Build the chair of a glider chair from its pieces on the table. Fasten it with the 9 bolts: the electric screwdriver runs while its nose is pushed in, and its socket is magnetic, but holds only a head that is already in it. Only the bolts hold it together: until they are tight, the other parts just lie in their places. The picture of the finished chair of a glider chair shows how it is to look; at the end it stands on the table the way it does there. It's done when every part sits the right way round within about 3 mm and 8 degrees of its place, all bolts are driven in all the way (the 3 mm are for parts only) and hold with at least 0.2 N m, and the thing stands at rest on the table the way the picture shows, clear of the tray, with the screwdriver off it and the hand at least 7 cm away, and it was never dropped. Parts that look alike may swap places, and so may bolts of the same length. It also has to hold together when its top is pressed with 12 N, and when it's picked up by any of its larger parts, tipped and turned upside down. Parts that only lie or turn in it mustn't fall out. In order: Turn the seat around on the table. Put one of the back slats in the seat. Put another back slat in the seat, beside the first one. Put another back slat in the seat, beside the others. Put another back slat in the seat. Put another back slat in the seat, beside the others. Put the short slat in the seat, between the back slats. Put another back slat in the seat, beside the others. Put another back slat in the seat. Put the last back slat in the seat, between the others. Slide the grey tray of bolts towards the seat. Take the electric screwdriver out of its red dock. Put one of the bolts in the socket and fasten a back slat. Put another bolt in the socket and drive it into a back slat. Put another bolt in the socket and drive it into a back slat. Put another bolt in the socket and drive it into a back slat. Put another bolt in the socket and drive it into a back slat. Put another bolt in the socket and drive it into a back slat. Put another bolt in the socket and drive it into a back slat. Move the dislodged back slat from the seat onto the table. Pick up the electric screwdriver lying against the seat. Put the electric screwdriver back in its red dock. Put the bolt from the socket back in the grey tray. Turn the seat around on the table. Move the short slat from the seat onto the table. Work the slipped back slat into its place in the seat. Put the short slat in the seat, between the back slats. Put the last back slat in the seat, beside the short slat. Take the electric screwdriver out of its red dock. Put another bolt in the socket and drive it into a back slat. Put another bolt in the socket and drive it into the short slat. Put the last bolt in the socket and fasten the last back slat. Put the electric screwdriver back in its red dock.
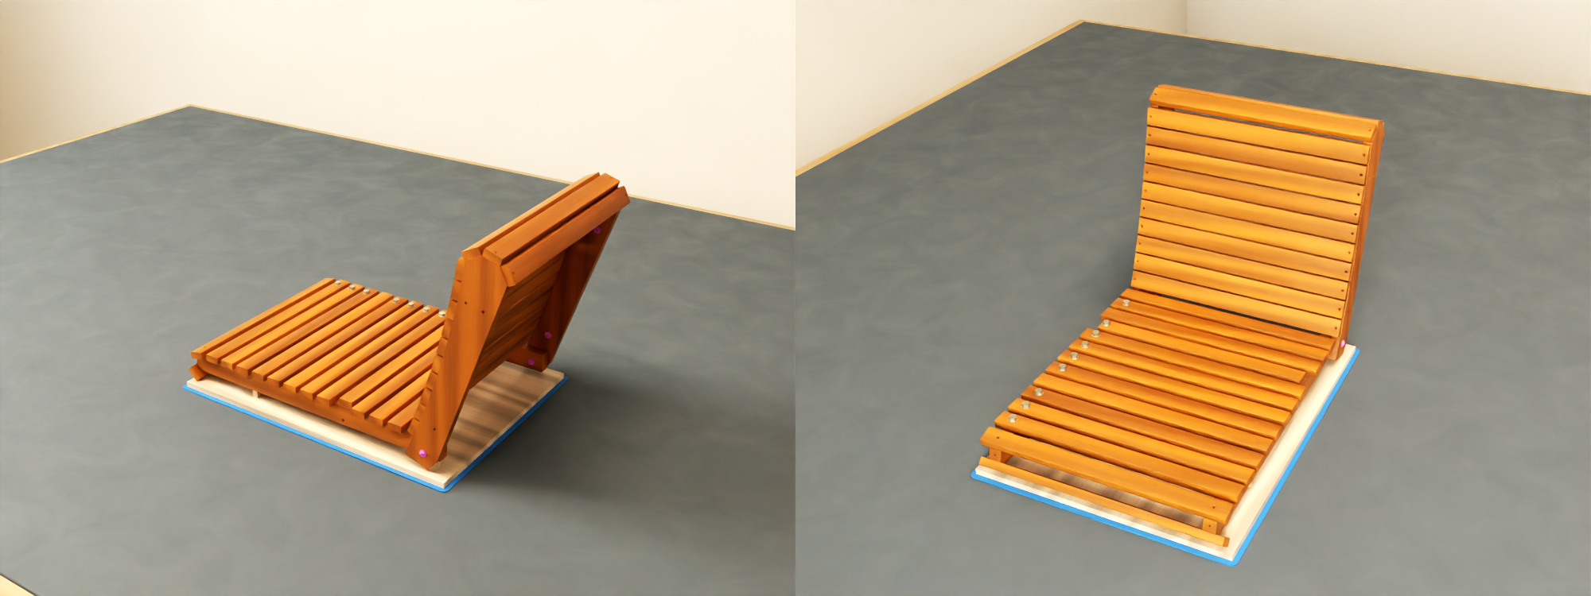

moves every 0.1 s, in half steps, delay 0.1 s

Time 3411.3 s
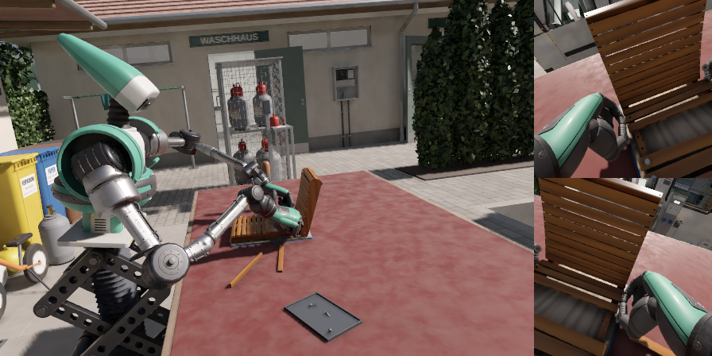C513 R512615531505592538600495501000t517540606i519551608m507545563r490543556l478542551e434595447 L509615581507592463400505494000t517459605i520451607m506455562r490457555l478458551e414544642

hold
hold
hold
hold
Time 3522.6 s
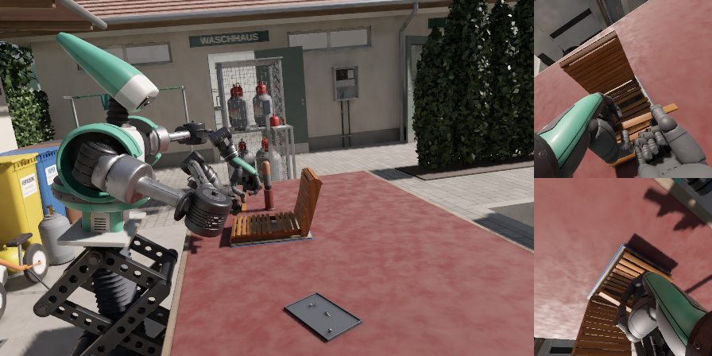C513 R478588536596528502472593525000t518536606i519553608m506545563r490543556l478542551e462566455 L476585551481596479403479493009t518470607i518436608m506457574r490460566l479461559e423535637

Lt500498500i501505500
Li501505500
Lt500498500i501505500
Lt500497500i500505500
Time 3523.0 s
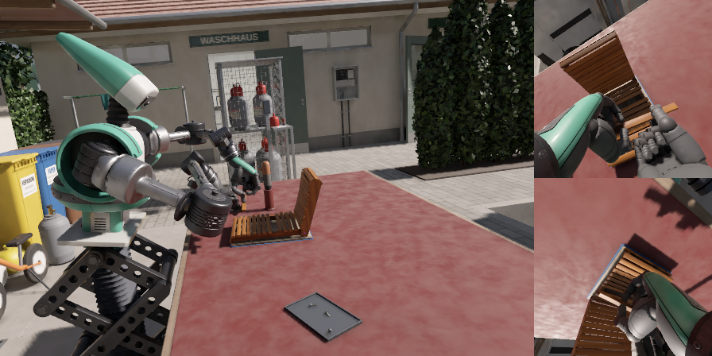C513 R478588536596528502472593525000t518536606i519553608m506545563r490543556l478542551e462566455 L476585551481596479403479493003t518467607i519442608m506457574r490460566l479461559e423535637

Lt500497500i500505500
Lt500499498i500502498m500500499
Lt501498497i501503497m500500497r500500497l500500497
Ll501500497
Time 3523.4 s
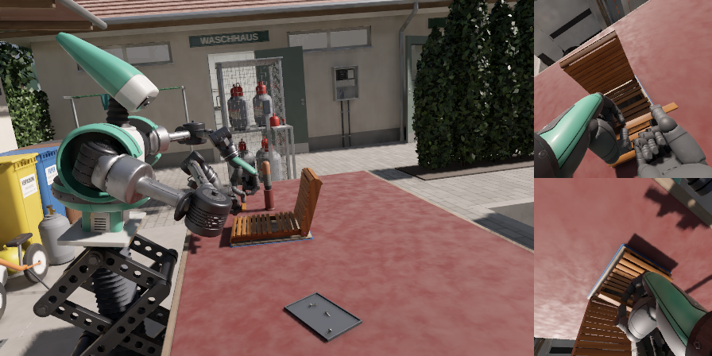C513 R478588536596528502472593525000t518536606i519553608m506545563r490543556l478542551e462566455 L476585551481596479403479493002t517467607i518443609m506457574r490460565l479461559e423535637

Lt500495498i501505498m500500497
Lm500500497r500500497l501499498
Lt500496498m500500497l500500498
Lt500496498m500500497l500500498
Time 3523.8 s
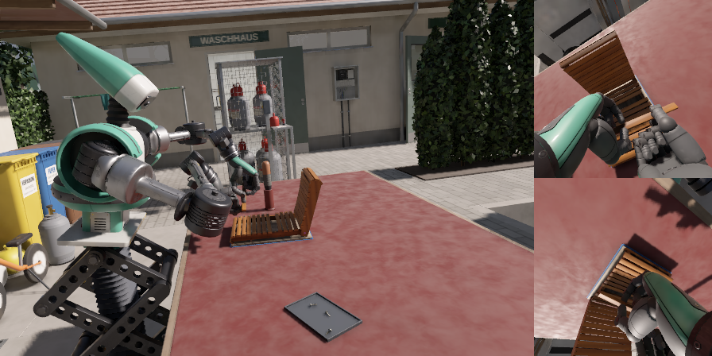C513 R478588536596528502472593525000t518536606i519553608m506545563r490543556l478542551e462566455 L476585551481596479403479493002t518467607i519443609m506456570r490460562l479460556e423535637

Lm500500497r500499498l500499498
Lm500499498
Ll500499499
Lr499499499
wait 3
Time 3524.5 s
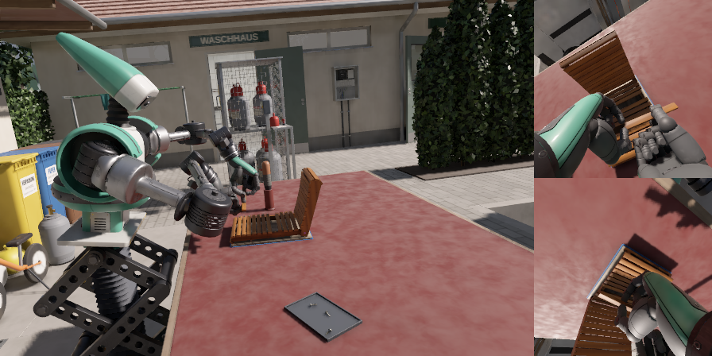C513 R478588536596528502472593525000t518536606i520553608m506545563r490543556l478542551e462566455 L476585551481596479403479493002t518467607i519443609m506456566r490458559l479459553e423535637

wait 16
Rt501503499i501497499
Rt500501500i500499500
Rt500499500i500501500
Rt500498500i500502500
Rt500498499i500502499
Rt500497500i499503500
Rt500493502i499509500m500499503r500499502l500499501
Rt499492502i498511500m500499507r500496504l500498504
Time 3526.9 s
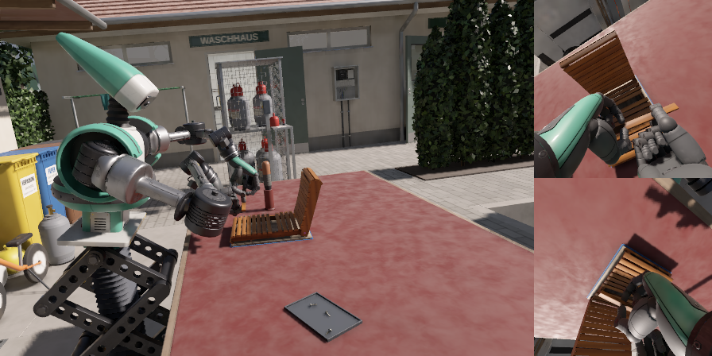C513 R478588536596528502472593525002t518533606i519556608m506545563r490543556l478542551e462566455 L476585551481596479403479493002t518467607i519443609m506456566r490458559l479459553e423535637

Rt500495501m500498507r500499505l500499503
Rt500499499m500499507r500499503l501499505
Rm500500505r500501505
Rl500499504
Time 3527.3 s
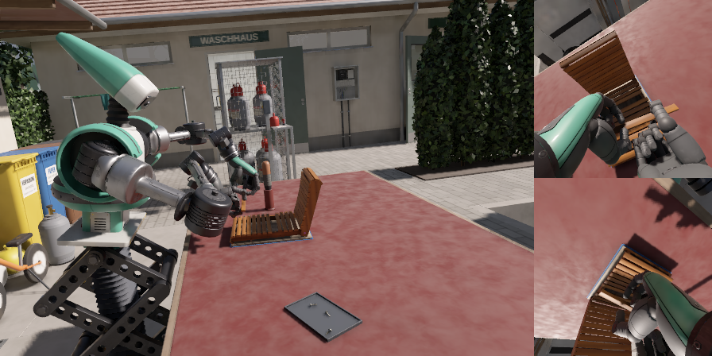C513 R478588536596528502472593525013t518527607i517566608m506543570r490541561l478540555e462566455 L476585551481596479403479493002t518467607i519443609m506456566r490458559l479459553e423535637

R498498499l500499502
R493498500r500500502l500500502
R484496499m500500501
R474492500r500499501
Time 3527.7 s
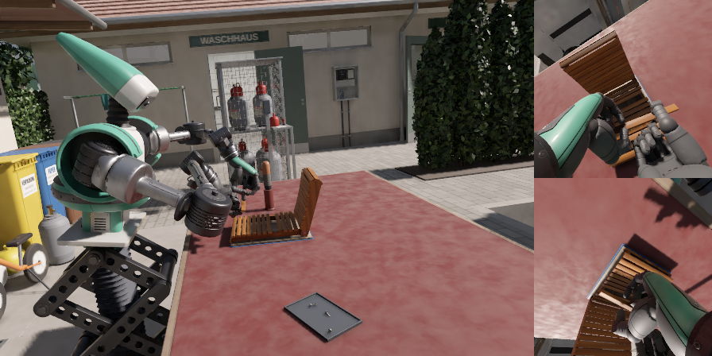C513 R478587536596528502472593525013t518527607i517567608m506543574r490541565l479539559e462566455 L476585551481596479403479493002t518467607i519443609m506456566r490458559l479459553e423535637

R472490499r500499501
R481494500
hold
hold
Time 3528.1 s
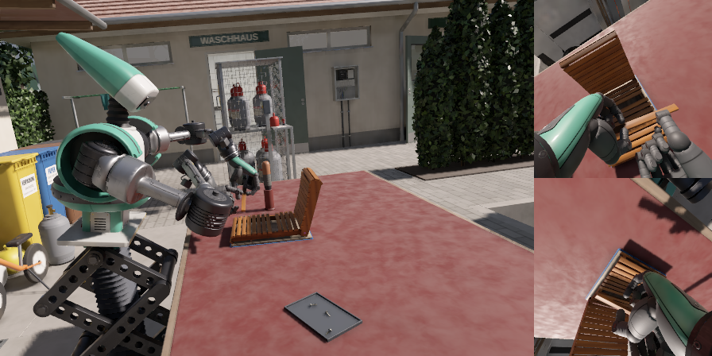C513 R473586536596528502472593525013t518527607i517567608m506543574r490540566l479539559e462566457 L476585551481596479403479493002t518467607i519443609m506456566r490458559l479459553e423535637

hold
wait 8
Li501505497
hold
hold
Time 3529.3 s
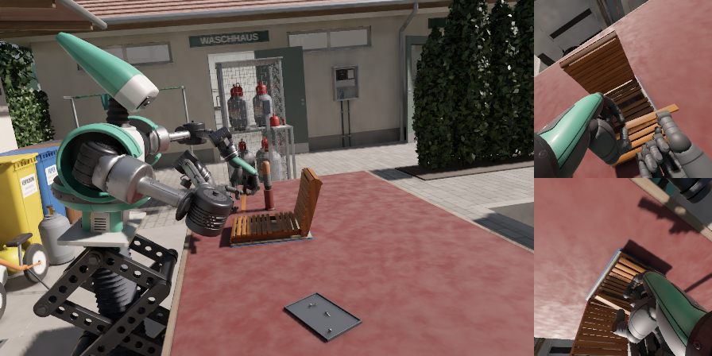C513 R473586536596528502472593525013t518527607i517567608m506543574r490540566l479539559e462566457 L476585551481596479403479493002t518467607i519443609m506456566r490458559l479459553e423535637

hold
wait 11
Lt500496499
hold
hold
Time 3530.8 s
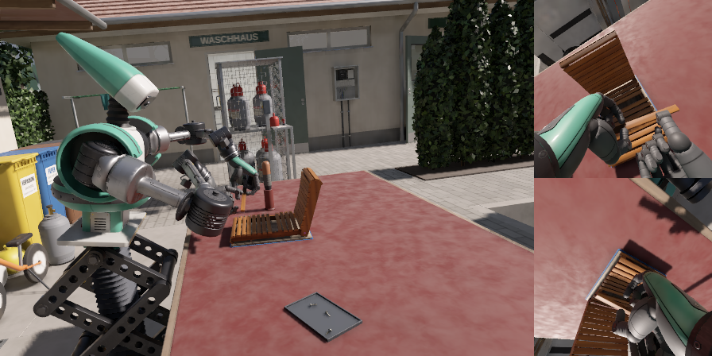C513 R473586536596528502472593525013t518527607i517567608m506543574r490540566l479539559e462566457 L476585551481596479403479493002t517467607i519444608m506456566r490458559l479459553e423535637

hold
hold
hold
Li500504498
Lt501496497
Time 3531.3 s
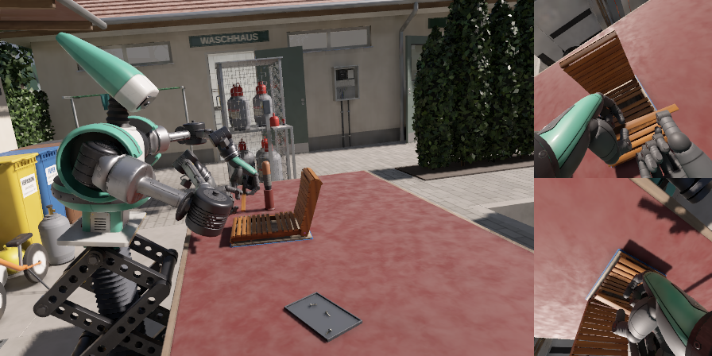C513 R473586536596528502472593525013t518527607i517567608m506543574r490540566l479539559e462566457 L476585551481596479403479493002t517467608i519444608m506456566r490458559l479459553e423535637

L508504505499500497500
L522512510496500495500
L538522518492500490500
L551530521490500486500
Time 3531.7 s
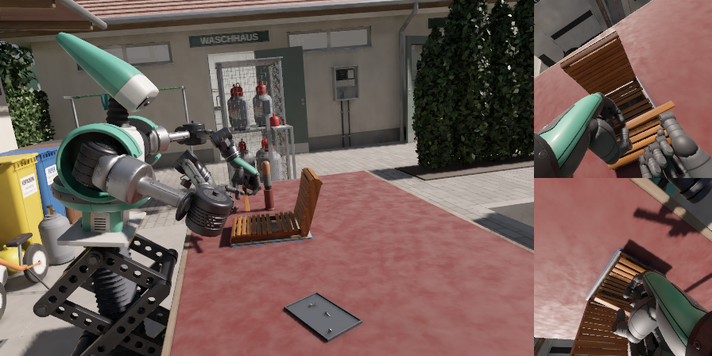C513 R473586536596528502472593525013t518527607i517567608m506543574r490540566l479539559e462566457 L478586552482596478402480493003t518467607i519444608m506456566r490458559l479459553e423536637

L562536526490500482500e483516511
L567540529489500481500
L563540527489500481500t499496498
L556540524489500483500
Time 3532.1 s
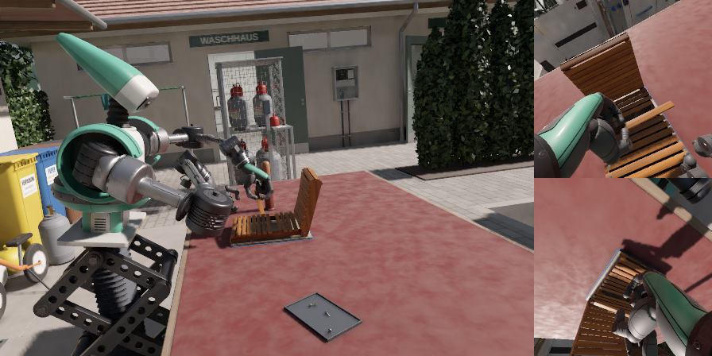C513 R473586536596528502472593525013t518527607i517567608m506543574r490540566l479539559e462567457 L490593556492596471401490494003t518467607i518444608m506456566r490458559l479459553e420539639

L538542515492498487500
L521544509495498492500
L509540501498500496500
L504532501
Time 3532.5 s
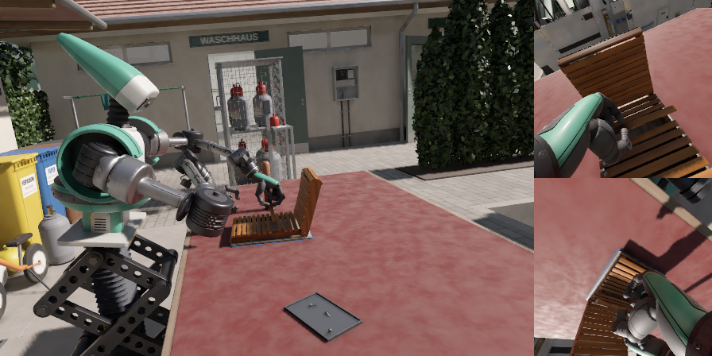C513 R473586536596528502472593525013t518527607i517567608m506543574r490540566l479539559e462567457 L499601559500594466400498494002t517467607i518444608m506456566r490458559l479459553e419544639

L500520500
hold
hold
hold
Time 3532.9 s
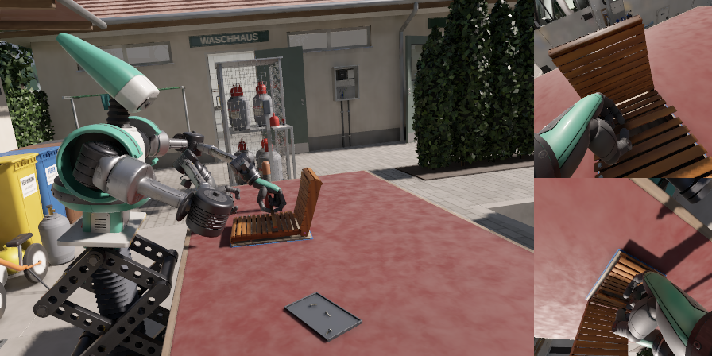C513 R473586536596528502472593525013t518527607i517567608m506543574r490540566l479539559e462567457 L499606559501594466400499495002t517467607i518444608m506456566r490458559l479459553e419546639

hold
hold
hold
L500500500
Lt501495497
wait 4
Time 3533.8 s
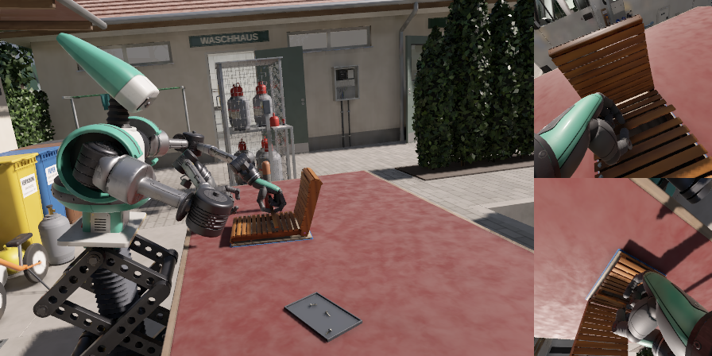C513 R473586536596528502472593525013t518527607i517567608m506543574r490540566l479539559e462567457 L499606559501594466400499494002t518467607i518444608m506456566r490458559l479459553e419546639

hold
hold
hold
hold
Lt500495497
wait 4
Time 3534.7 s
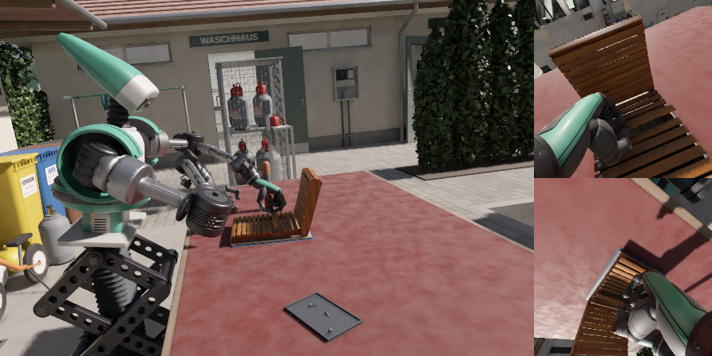C513 R473586536596528502472593525013t518527607i517567608m506543574r490540566l479539559e462567457 L499606559501594466400499494002t518467607i518444608m506456566r490458559l479459553e419546639

hold
L499506502496500499500
L499522502486502503500
L501530503483502503500e491506503
L499524502489502502500
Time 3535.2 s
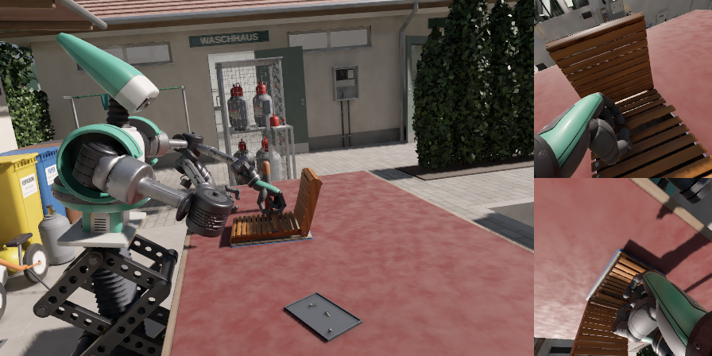C513 R473586536596528502472593525013t518527607i517567608m506543574r490540566l479539559e462567457 L499609559499592461400497495002t518467607i518444608m506456566r490458559l479459553e418547639

L500514500
L498510499
R498498499 L498506499
L500504500
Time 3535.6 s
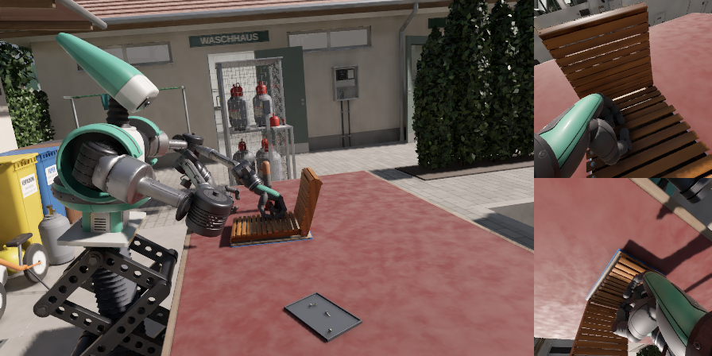C513 R473586536596528502472593525013t518527607i517567608m506543574r490540566l479539559e462567457 L499612559498591458400497496002t518467607i518444608m506456566r490458559l479459553e417548639

L500502500
L500502500
L500500500503500499500
L500500500
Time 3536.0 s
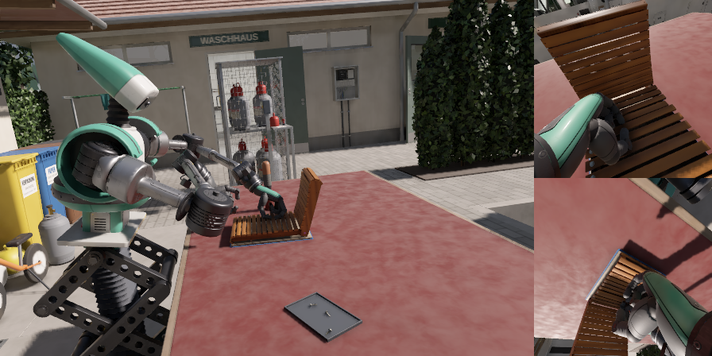C513 R473586536596528502472593525013t518527607i517567608m506543574r490540566l479539559e462567457 L499612559498591458400497496002t518467607i518443608m506456566r490458559l479459553e417548639

hold
R500500500
hold
hold
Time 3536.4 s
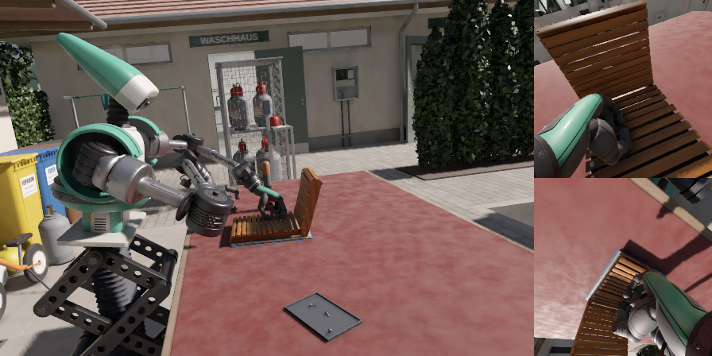C513 R473586536596528502472593525013t518527607i517567608m506543574r490540566l479539559e462567457 L499612559499591459400497496002t518467607i518443608m506456566r490458559l479459553e418548639

hold
hold
Lt499496498
hold
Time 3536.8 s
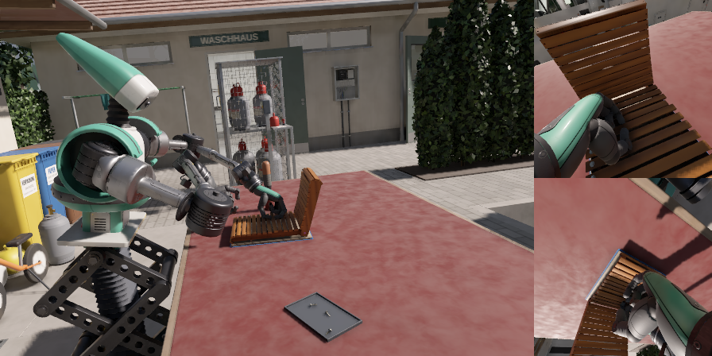C513 R473586536596528502472593525013t518527607i517567608m506543574r490540566l479539559e462567457 L499612559499591459400497496002t518467607i518443608m506456566r490458559l479459553e418548639

hold
hold
hold
hold
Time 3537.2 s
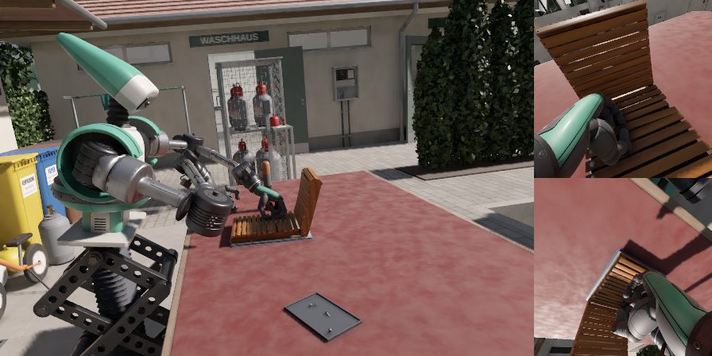C513 R473586536596528502472593525013t518527607i517567608m506543574r490540566l479539559e462567457 L499612559499591459400497496002t517467607i518444608m506456566r490458559l479459553e418548639

hold
hold
hold
hold
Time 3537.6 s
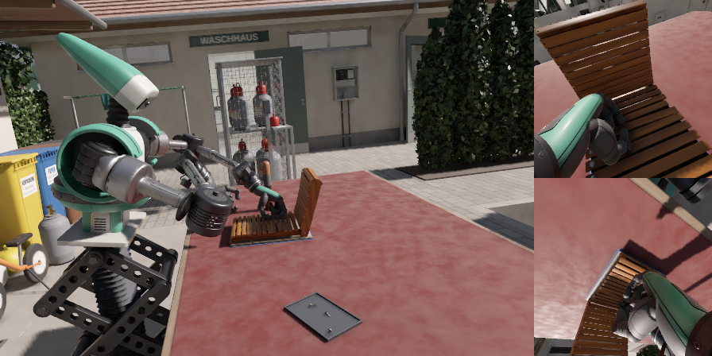C513 R473586536596528502472593525013t518527607i517567608m506543574r490540566l479539559e462567457 L499612559499591459400497496002t517467607i518444608m506456566r490458559l479459553e418548639

hold
hold
hold
Lt501495497
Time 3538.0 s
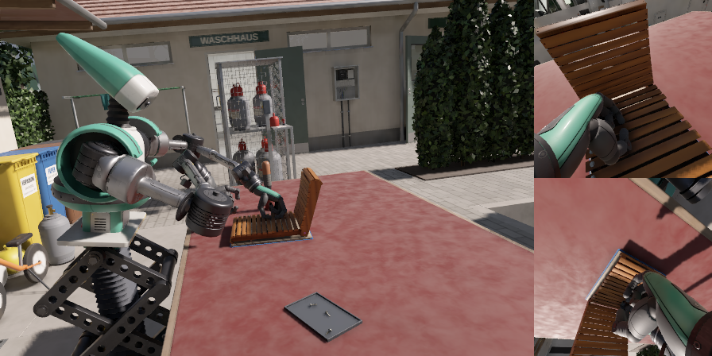C513 R473586536596528502472593525013t518527607i517567608m506543574r490540566l479539559e462567457 L499612559499591459400497496002t517467607i518444608m506456566r490458559l479459553e418548639

hold
hold
L500498500500502500500
L500496500
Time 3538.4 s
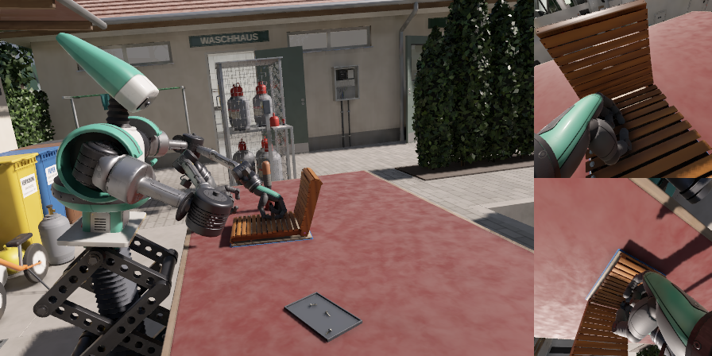C513 R473586536596528502472593525013t518527607i517567608m506543574r490540566l479539559e462567457 L499612559499591459400497496002t517467607i518443608m506456566r490458559l479459553e418548639

L500496500500504500500
hold
L498500499502502501500
L498502499503500499500
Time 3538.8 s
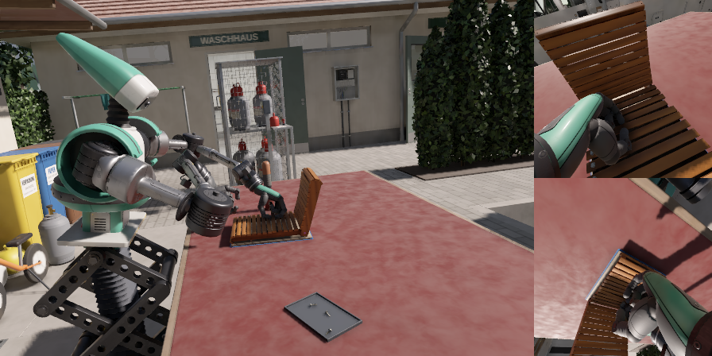C513 R473586536596528502472593525013t518527607i517567608m506543574r490540566l479539559e462567457 L499612559498591459400497498002t517467607i518443608m506456566r490458559l479459553e418548639

L501500498503500499500
L500500500
L500498500502500501500
hold
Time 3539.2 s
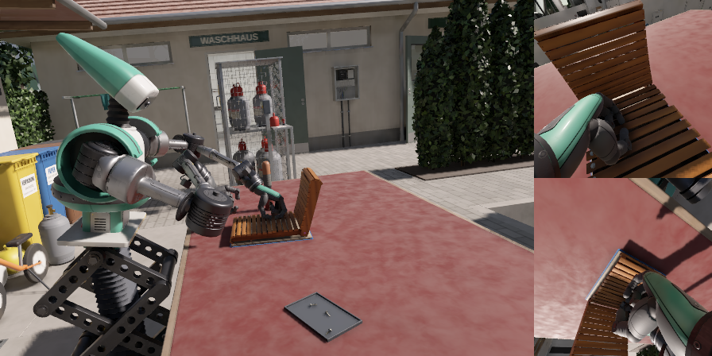C513 R473586536596528502472593525013t518527607i517567608m506543574r490540566l479539559e462567457 L499612559498592461400497498002t517467607i518443608m506456566r490458559l479459553e418548639

hold
hold
hold
hold
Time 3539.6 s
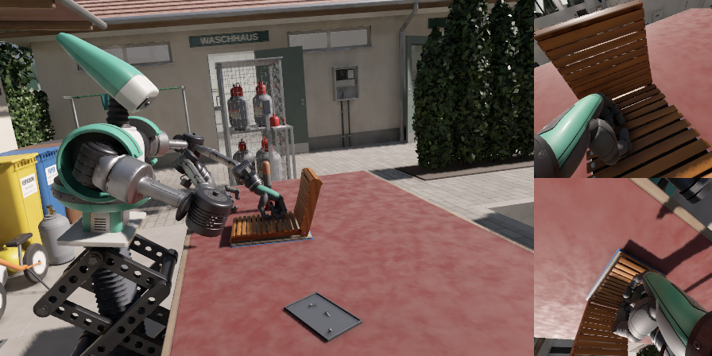C513 R473586536596528502472593525013t518527607i517567608m506543574r490540566l479539559e462567457 L499612559497592461400496498002t517467607i518443608m506456566r490458559l479459553e418548638

hold
hold
hold
hold
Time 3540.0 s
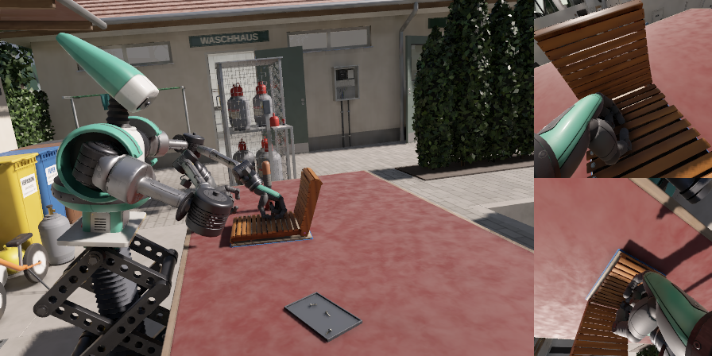C513 R473586536596528502472593525013t518527607i517567608m506543574r490540566l479539559e462567457 L499612559497592461400496498002t517467607i518443608m506456566r490458559l479459553e418548638

L500500500
hold
hold
hold
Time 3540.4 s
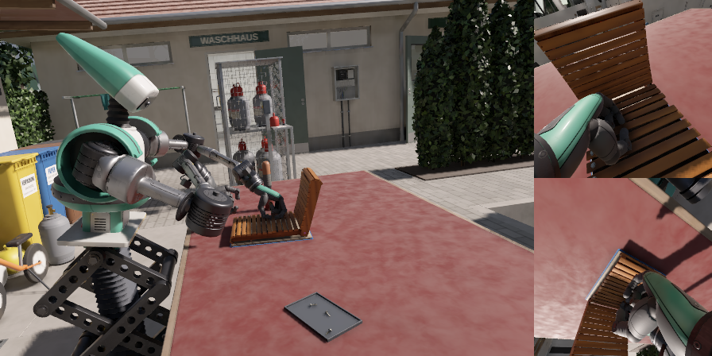C513 R473586536596528502472593525013t518527607i517567608m506543574r490540566l479539559e462567457 L499612559497592461400496498002t517467607i518443608m506456566r490458559l479459553e418548638

hold
hold
hold
hold
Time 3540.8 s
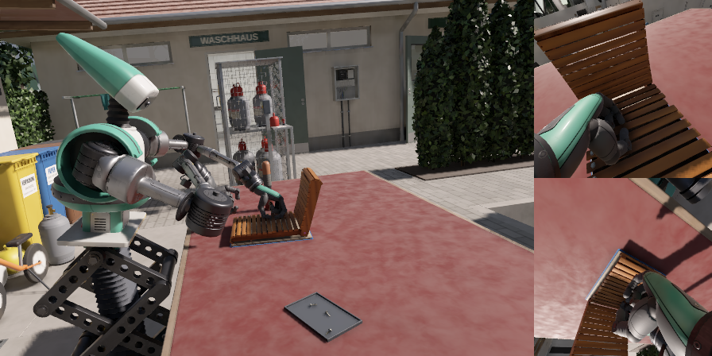C513 R473586536596528502472593525013t518527607i517567608m506543574r490540566l479539559e462567457 L499612559497592461400496498002t517467607i518443608m506456566r490458559l479459553e418548638

hold
hold
hold
L498498499500498500500
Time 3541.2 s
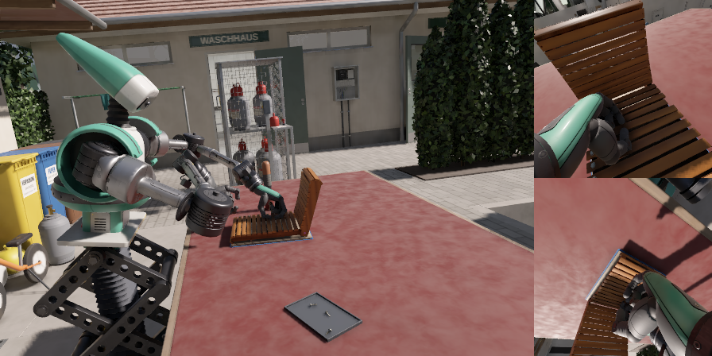C513 R473586536596528502472593525013t518527607i517567608m506543574r490540566l479539559e462567457 L499612559497592461400496498002t517467607i518443608m506456566r490458559l479459553e418548638

L498498499500496500500
L498498499500496500500
L501500498500496500500
hold
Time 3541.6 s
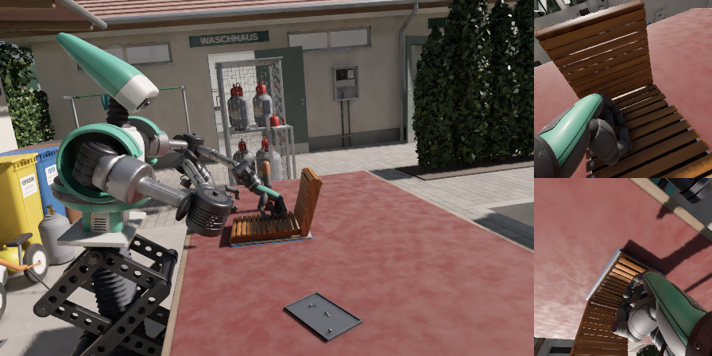C513 R473586536596528502472593525013t518527607i517567608m506543574r490540566l479539559e462567457 L499612559498592461400496496002t517467607i518443608m506456566r490458559l479459553e418548638

L500502500503498499500
L498500499
L498500499503500499500
hold
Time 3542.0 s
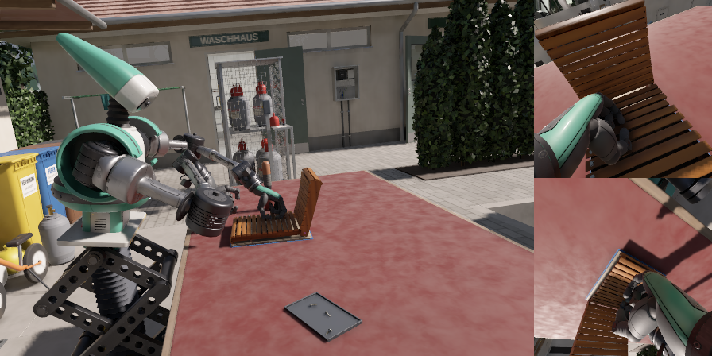C513 R473586536596528502472593525013t518527607i517567608m506543574r490540566l479539559e462567457 L499612559499592462400497495002t517467607i518443608m506456566r490458559l479459553e418548638

hold
hold
hold
hold
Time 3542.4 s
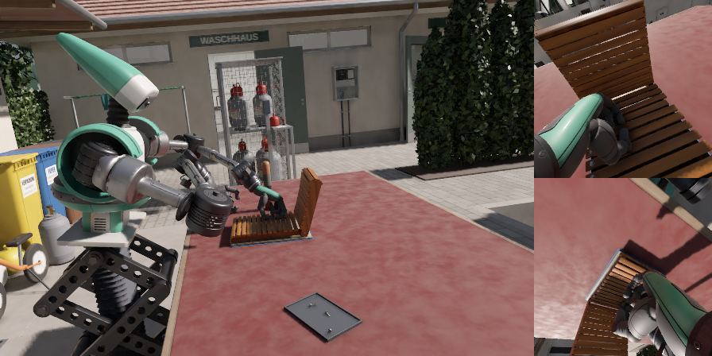C513 R473586536596528502472593525013t518527607i517567608m506543574r490540566l479539559e462567457 L499612559499593462400497495002t517467607i518443608m506456566r490458559l479459553e419548638

hold
Lt500496497
hold
hold
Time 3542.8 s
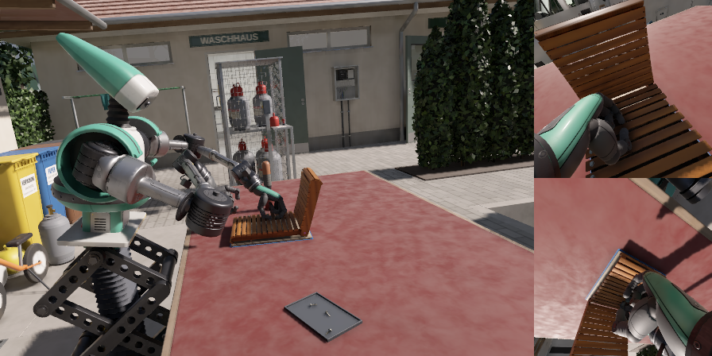C513 R473586536596528502472593525013t518527607i517567608m506543574r490540566l479539559e462567457 L499612559499593462400497495002t517467607i518443609m506456566r490458559l479459553e419548638

hold
hold
Lt500496498
hold
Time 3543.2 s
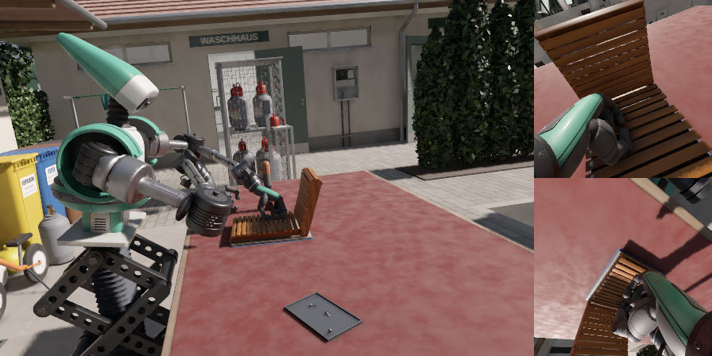C513 R473586536596528502472593525013t518527607i517567608m506543574r490540566l479539559e462567457 L499612559499593462400497495002t517467607i518443609m506456566r490458559l479459553e419548638

hold
hold
hold
hold
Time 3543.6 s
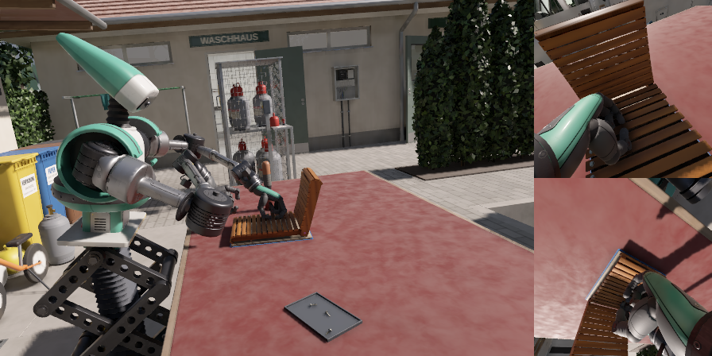C513 R473586536596528502472593525013t518527607i517567608m506543574r490540566l479539559e462567457 L499612559499593462400497495002t517467607i518443609m506456566r490458559l479459553e419548638

hold
hold
hold
Lt500498499i501502499
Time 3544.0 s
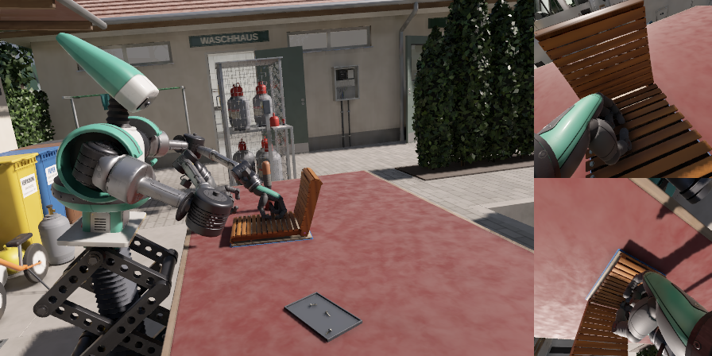C513 R473586536596528502472593525013t518527607i517567608m506543574r490540566l479539559e462567457 L499612559499593462400497495002t517467607i518443609m506456566r490458559l479459553e419548638

Lt500501500i500499500
hold
Lt500502500i499498500
Lt500502500i499495500m500500502r500500502l500500502
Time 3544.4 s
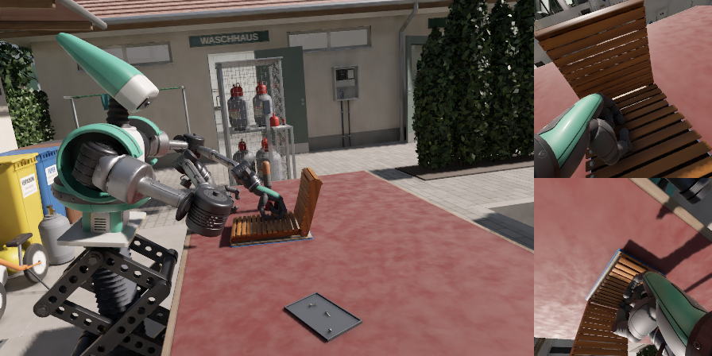C513 R473586536596528502472593525013t518527607i517567608m506543574r490540566l479539559e462567457 L499612559499593462400497495003t517467607i519443609m506456566r490458559l479459553e419548638

Lt500501500m500499503r500501504l500501504
Lt500499500m500499504r500501505
Li500499499m500500502r500501504l500502503
Lm500500502r500501503l500501502
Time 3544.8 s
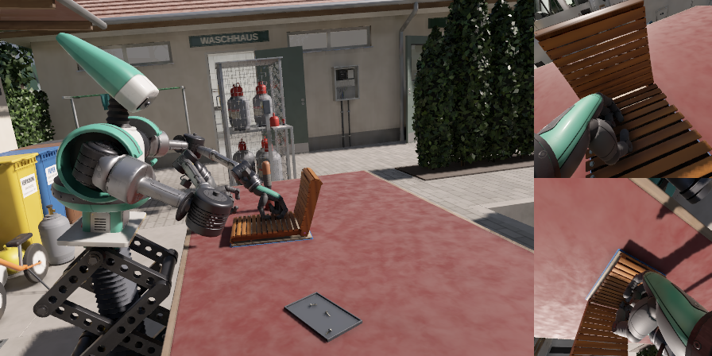C513 R473586536596528502472593525013t518527607i517567608m506543574r490540566l479539559e462567457 L499612559499593462400497495007t517468607i518438609m506455570r490459563l478460557e419548638

Lm500500502r500500502
Lm500500502l501500501
Li500501500m500500502r500500501
hold
Ll500500501
Lm500501501
hold
Lm500501501
Lm500500501
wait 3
